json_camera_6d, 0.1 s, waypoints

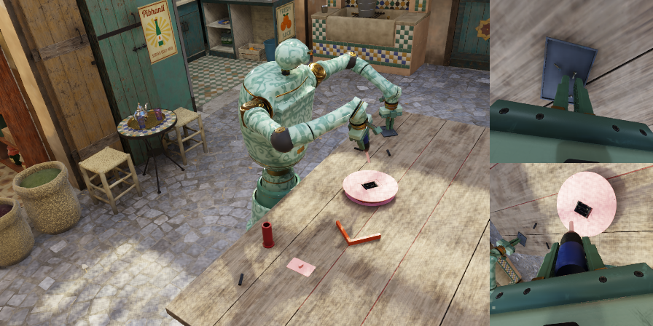R 484 -84 1671, 37 55 75, -52 79 -32, 37. L 799 -199 2280, 12 83 54, 99 -15 1, 10. Base. Camera 1173, -11 -84 -54
{"right": {"position": [0.484, -0.084, 1.671], "rotation": [0.771, 0.273, -0.575, -0.520, 0.791, -0.322], "gripper": 0.037}, "left": {"position": [0.799, -0.199, 2.280], "rotation": [-0.087, -0.531, 0.843, 0.989, -0.148, 0.009], "gripper": 0.010}, "base": [0.000, 0.000, 0.000]}

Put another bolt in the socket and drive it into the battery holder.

{"right": {"position": [0.501, -0.093, 1.679], "rotation": [0.770, 0.268, -0.580, -0.505, 0.811, -0.295], "gripper": 0.020}, "left": {"position": [0.799, -0.200, 2.280], "rotation": [-0.087, -0.532, 0.842, 0.990, -0.141, 0.014], "gripper": 0.010}, "base": [0.000, 0.000, 0.000]}
